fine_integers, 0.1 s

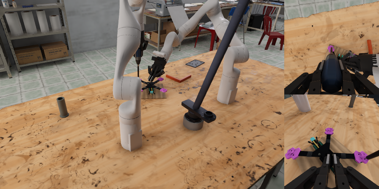R 420 -40 840, -23 73 -64, 95 30 0, 8. L 508 6 988, 0 0 -100, -17 -98 0, 34. Camera -542 664 1433, 72 -47 -52, -55 -84 0
42024,-3982,84010,-13948,-19039,-6549,800,50791,560,98789,-31293,2733,12,3381

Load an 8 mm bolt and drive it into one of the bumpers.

41941,-3928,83609,-13934,-19038,-6554,900,50792,558,98589,-31290,2735,19,2403
